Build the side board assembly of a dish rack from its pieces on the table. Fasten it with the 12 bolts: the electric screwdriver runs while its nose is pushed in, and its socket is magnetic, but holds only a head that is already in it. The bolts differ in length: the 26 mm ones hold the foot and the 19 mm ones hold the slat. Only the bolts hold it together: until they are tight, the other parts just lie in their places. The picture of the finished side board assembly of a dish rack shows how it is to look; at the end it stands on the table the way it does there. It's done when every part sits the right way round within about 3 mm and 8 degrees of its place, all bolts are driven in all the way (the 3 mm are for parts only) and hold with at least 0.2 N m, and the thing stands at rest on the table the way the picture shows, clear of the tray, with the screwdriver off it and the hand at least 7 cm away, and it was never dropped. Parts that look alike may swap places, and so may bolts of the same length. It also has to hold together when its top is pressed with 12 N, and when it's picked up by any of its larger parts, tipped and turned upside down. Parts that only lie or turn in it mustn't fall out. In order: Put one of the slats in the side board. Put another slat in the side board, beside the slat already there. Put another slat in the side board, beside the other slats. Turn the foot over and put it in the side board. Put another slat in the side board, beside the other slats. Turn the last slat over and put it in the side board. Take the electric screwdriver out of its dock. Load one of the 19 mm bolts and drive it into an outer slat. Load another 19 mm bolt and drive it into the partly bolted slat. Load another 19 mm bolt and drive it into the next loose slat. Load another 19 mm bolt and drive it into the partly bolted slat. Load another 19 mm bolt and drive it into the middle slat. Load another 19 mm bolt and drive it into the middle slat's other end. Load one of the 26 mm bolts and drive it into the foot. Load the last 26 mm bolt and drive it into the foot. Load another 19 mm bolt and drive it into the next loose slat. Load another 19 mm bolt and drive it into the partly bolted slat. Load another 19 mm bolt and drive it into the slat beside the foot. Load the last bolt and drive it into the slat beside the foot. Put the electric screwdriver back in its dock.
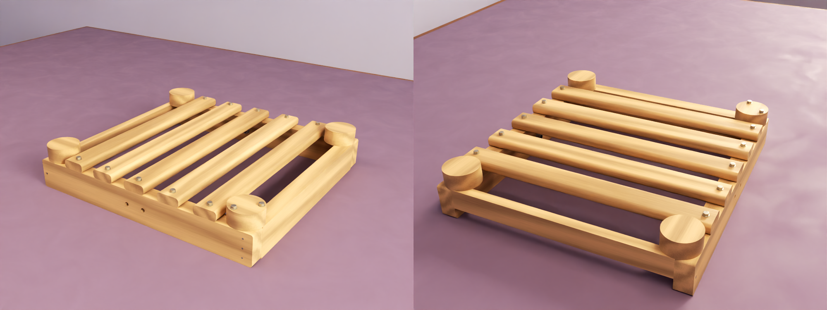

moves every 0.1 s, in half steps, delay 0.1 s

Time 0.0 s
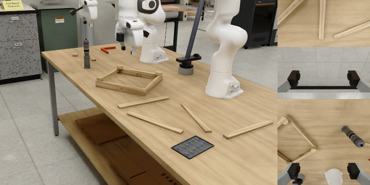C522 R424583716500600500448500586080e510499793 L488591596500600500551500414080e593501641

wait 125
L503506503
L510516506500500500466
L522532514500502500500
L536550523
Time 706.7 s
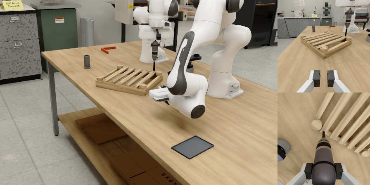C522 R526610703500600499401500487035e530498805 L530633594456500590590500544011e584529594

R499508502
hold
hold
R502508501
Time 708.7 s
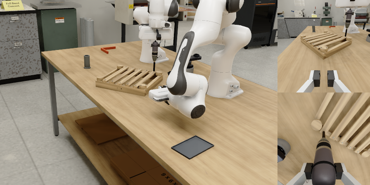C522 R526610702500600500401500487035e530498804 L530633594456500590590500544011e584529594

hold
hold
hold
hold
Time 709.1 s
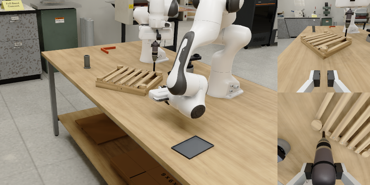C522 R526610703500600500401500487035e530498804 L530633594456500590590500544011e584529594

hold
hold
R500508503
hold
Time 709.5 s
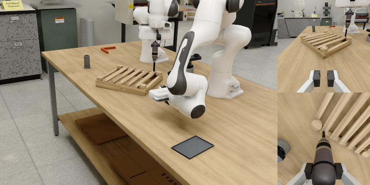C522 R526610703500600500401500487035e530498804 L530633594456500590590500544011e584529594

hold
R500506500
hold
hold
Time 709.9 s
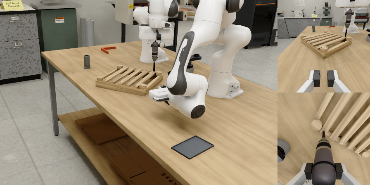C522 R526611703500600499401500487035e530498804 L530633594456500590590500544011e584529594

hold
hold
hold
hold
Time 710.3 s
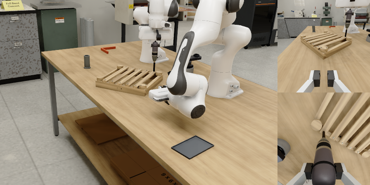C522 R526611703500600499401500487035e530498804 L530633594456500590590500544011e584529594

R500508500
hold
hold
R500506503
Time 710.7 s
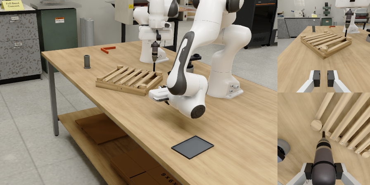C522 R526611702500600500401500487035e530498803 L530633594456500590590500544011e584529594

hold
hold
R500506500
hold
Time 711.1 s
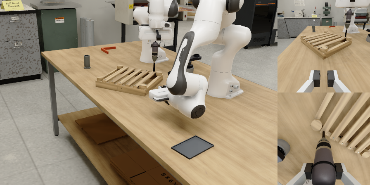C522 R526611703500600499401500487035e530498804 L530633594456500590590500544011e584529594

hold
hold
hold
hold
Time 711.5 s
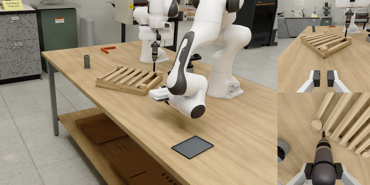C522 R526611703500600499401500487035e530498804 L530633594456500590590500544011e584529594

R502508501
hold
hold
hold
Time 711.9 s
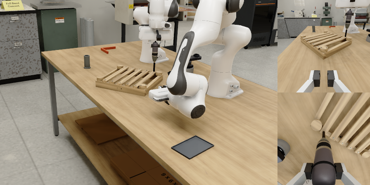C522 R526611703500600499401500487035e530498804 L530633594456500590590500544011e584529594

hold
hold
hold
hold
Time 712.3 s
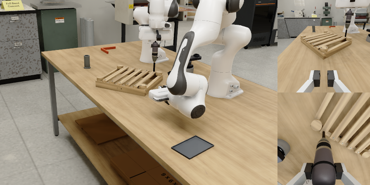C522 R526611703500600499401500487035e530498804 L530633594456500590590500544011e584529594

hold
R499504502
R500498500
R502496501500498500500
